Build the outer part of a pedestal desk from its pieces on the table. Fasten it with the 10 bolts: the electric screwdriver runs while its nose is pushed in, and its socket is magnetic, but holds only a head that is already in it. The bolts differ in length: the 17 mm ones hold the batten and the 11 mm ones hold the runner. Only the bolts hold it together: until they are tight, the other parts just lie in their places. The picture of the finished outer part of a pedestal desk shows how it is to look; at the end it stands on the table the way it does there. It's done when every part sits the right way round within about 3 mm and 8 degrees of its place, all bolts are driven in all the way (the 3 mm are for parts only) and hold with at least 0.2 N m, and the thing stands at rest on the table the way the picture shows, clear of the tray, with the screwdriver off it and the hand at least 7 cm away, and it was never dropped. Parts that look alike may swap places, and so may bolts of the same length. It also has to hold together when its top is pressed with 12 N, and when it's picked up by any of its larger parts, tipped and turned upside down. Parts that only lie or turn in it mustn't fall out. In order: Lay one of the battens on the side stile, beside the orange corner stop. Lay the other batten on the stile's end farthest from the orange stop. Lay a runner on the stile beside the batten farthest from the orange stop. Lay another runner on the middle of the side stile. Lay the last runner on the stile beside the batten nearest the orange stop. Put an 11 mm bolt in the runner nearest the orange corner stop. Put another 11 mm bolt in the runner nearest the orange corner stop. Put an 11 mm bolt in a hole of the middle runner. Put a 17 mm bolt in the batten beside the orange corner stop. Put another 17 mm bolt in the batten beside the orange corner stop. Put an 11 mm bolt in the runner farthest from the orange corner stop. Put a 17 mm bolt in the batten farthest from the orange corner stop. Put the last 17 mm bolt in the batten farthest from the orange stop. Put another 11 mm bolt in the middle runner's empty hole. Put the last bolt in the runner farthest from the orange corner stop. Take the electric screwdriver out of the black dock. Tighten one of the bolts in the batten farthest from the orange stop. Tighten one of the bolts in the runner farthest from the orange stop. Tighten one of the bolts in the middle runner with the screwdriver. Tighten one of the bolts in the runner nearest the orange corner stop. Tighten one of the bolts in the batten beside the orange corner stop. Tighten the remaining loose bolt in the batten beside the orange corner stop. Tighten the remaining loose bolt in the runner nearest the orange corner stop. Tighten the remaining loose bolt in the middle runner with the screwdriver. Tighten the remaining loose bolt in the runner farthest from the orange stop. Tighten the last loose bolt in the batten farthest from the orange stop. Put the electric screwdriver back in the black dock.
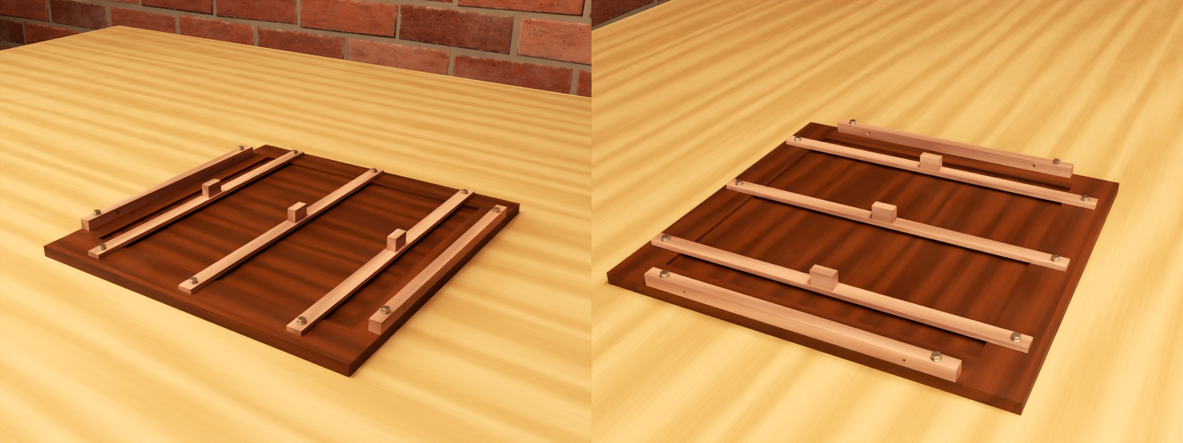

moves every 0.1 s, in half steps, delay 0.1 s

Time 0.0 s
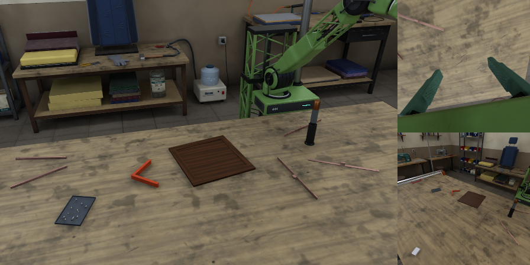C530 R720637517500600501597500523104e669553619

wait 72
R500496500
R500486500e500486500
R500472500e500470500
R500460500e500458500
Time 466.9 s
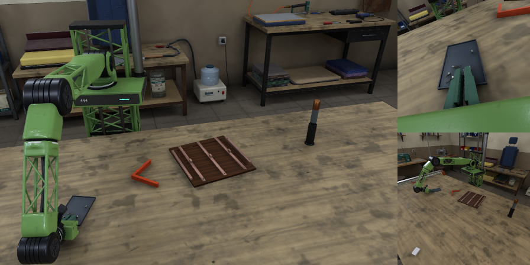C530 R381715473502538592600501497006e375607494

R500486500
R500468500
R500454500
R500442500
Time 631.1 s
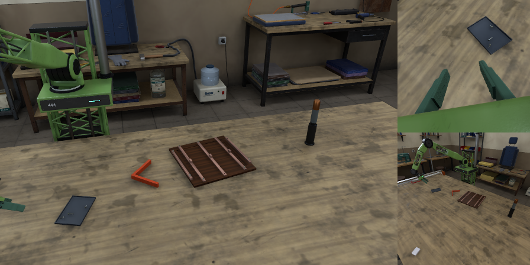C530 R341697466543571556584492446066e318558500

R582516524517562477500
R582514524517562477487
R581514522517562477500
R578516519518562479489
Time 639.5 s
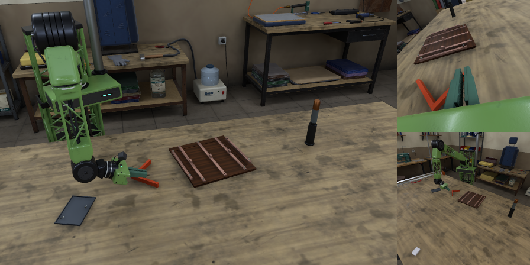C530 R452698515585539536539500408006e385560511

B500500579
B500500576
B500500572
B500500566
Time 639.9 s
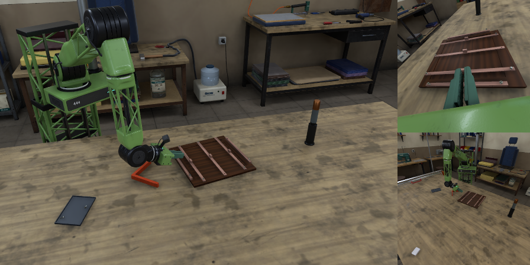C530 R484698550574539555559500419006e420560531

B500500559
B500500551
B500500542
B500500531
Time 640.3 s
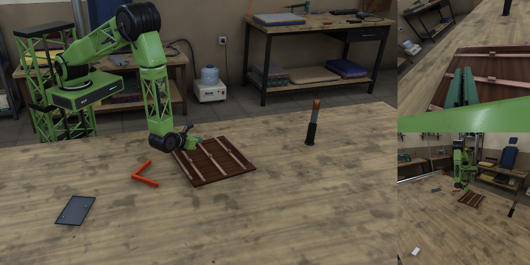C530 R502698579564539567572500431006e443560551

B500500520
B500500510
hold
hold
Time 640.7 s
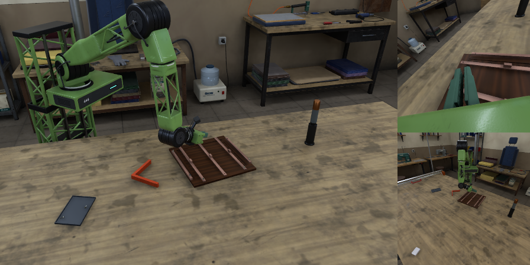C530 R506698589560539570575500434006e451560560

hold
hold
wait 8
R505502503495502507500
R512504505491504514500
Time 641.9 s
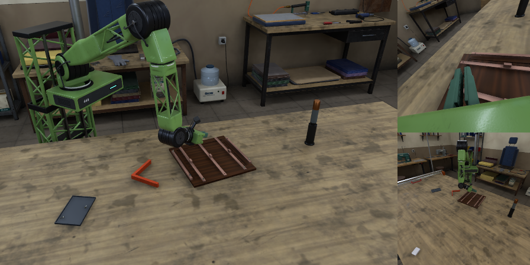C530 R506698589560538570575500434006e451560559

R522508513481506527500
R530512516473510539500
R536512519467512547500
R537512518464514550500
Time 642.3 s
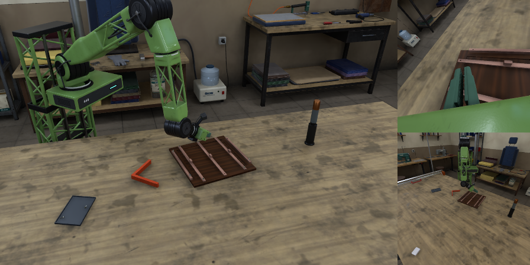C530 R510700591554557562572506431006e453552570

R533510516466514546500
R527506513471512539500
R524504509474510534500
R519504510477510528500
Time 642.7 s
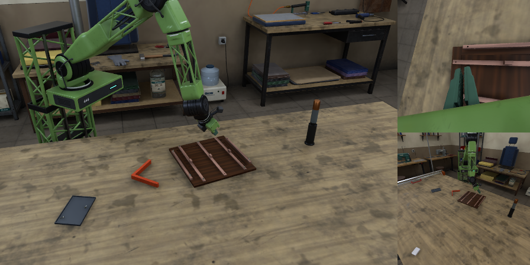C530 R517702594536584541562512423006e458541589

R519502510479508524500
R517502507482506521500
R517502507484506522500
R512502508486508520500
